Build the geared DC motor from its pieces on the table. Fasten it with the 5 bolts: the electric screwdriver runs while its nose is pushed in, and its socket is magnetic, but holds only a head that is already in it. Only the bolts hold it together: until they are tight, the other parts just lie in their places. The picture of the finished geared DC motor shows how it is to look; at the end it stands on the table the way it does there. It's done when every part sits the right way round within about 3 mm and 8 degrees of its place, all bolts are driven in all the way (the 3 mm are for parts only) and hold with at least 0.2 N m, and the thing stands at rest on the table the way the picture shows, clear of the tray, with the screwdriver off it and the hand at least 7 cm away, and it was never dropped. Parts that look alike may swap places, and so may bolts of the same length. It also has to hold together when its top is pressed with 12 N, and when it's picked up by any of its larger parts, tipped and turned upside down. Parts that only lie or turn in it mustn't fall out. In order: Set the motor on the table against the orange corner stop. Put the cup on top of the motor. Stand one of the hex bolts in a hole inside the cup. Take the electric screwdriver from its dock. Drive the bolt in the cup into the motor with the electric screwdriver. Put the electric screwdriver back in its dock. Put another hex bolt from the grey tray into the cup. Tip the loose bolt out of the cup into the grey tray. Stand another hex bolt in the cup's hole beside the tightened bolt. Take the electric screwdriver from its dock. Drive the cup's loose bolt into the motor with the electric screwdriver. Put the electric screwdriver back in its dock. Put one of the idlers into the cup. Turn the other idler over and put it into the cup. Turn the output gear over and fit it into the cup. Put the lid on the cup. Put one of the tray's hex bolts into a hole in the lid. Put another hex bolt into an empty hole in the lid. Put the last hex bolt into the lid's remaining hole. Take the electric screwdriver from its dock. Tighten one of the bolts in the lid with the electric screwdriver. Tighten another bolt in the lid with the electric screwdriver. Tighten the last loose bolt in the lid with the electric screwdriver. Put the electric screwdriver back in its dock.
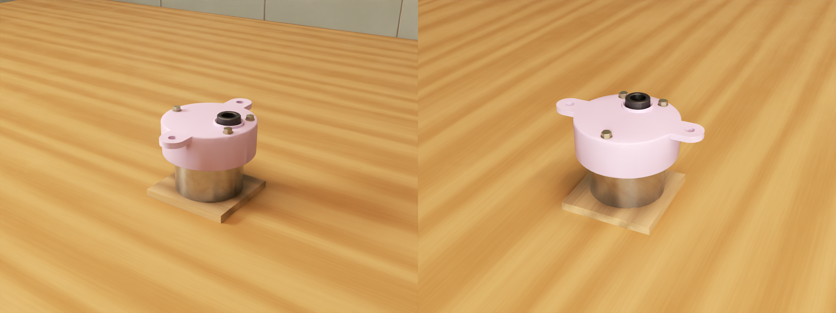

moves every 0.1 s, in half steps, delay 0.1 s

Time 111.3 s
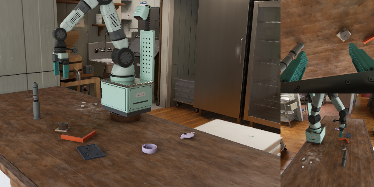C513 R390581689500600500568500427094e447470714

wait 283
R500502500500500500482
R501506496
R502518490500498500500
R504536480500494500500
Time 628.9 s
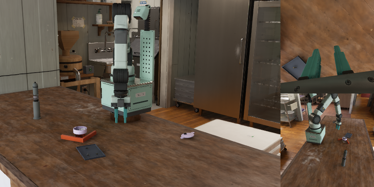C513 R478626623500600500600500505032e479494659

R598500518500470500500
R600500518500470500500
R600500518500470500500
R598500522500470500500
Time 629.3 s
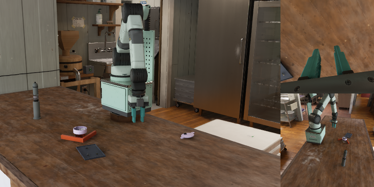C513 R502626627500600500596500529032e492494661

R595500524500472500500
R597502524500472498500
R595506525500472498500
R598510532500470500500
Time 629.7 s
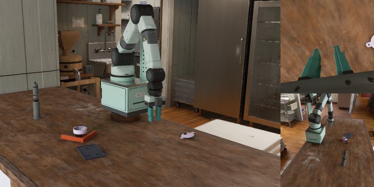C513 R522626631500600500588500548032e504495664

R597512536500470500500
R592516537500470500500
R590522537500470498500
R585530536500472498500
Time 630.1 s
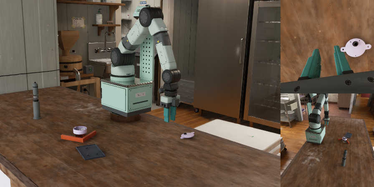C513 R540628638500600500577500564032e516499667

R573538533500474500500
R558548528498476500500
R537548518498480500500
R519540508500486500500
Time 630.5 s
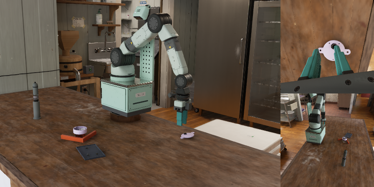C513 R557635645500600500562500578032e527507669

R508528502500492498500
R502516500
R500508500
R500502500500500500500
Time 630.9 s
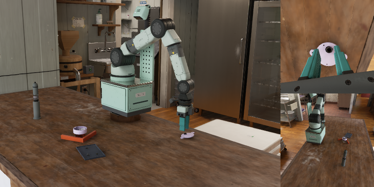C513 R561643646500600500555500584032e530512668

hold
hold
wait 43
R500504502498500498500
R500506502497500493500
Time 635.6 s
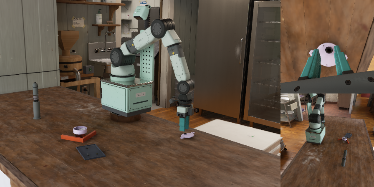C513 R561643646500600500555500584032e530512668

R500508502498500491500
R502508500498500491500
R502510502498500491500
R502510502498498489500
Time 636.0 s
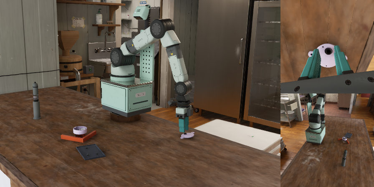C513 R561645647506600498555498584032e529512667

R500510502498498489500
R500508502500500492500
R502508502499500494500
R500510502
